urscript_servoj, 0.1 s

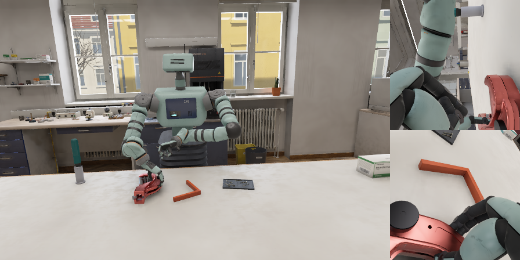R joints 40 19 -10 85 86 -110 0, 521 -130 40, -15 -3 -99, 45 89 -9, 30, tips 14 20 104, 17 62 105, 4 62 105. L joints 68 23 -94 123 4 -88 70, 372 -103 109, 78 -12 -61, -14 92 -36, 0, tips 17 -37 68, 15 -41 105, 5 -37 63. Torso joints 222. Base. Camera 1527 21 515, -97 4 -22, 5 100 -3
servoj([0.6976, 0.3258, -0.1792, 1.4894, 1.5002, -1.9157, 0.0076]) # right
rq_move(161) # right
set_thumb([0.014, 0.020, 0.104]) # right
set_index([0.017, 0.062, 0.105]) # right
set_middle([0.004, 0.062, 0.105]) # right
servoj([1.1945, 0.4070, -1.6453, 2.1444, 0.0653, -1.5398, 1.2149]) # left
rq_move(255) # left
set_thumb([0.017, -0.037, 0.068]) # left
set_index([0.015, -0.041, 0.105]) # left
set_middle([0.005, -0.037, 0.063]) # left
set_torso([0.222])
set_base([0.000, 0.000, 0.0000])

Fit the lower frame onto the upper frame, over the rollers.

servoj([0.7025, 0.3246, -0.1820, 1.4852, 1.4986, -1.9169, 0.0109]) # right
rq_move(207) # right
set_thumb([0.015, 0.040, 0.098]) # right
set_index([0.016, 0.047, 0.102]) # right
set_middle([0.004, 0.056, 0.104]) # right
set_thumb([0.018, -0.038, 0.068]) # left
set_index([0.014, -0.041, 0.105]) # left
set_middle([0.005, -0.036, 0.063]) # left
set_base([0.000, 0.000, -0.0001])
